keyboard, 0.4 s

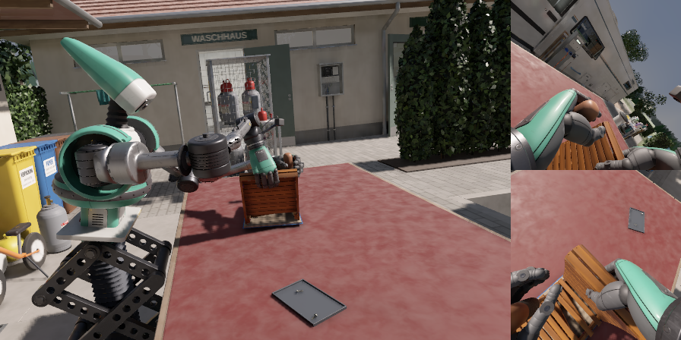R 28 316 1151, 9 88 47, 28 43 -86, 0, tips 24 43 123, 21 57 122, 5 48 125, -11 46 119, -28 51 108. L 99 269 1196, 1 0 -100, -100 1 -1, 17, tips 15 -30 125, 21 -62 125, 4 -62 125, -13 -63 121, -28 -66 109. Base. Camera 481, -2 22 97, 100 9 0

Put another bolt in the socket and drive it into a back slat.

R> middle 1 0 -1 L> x2
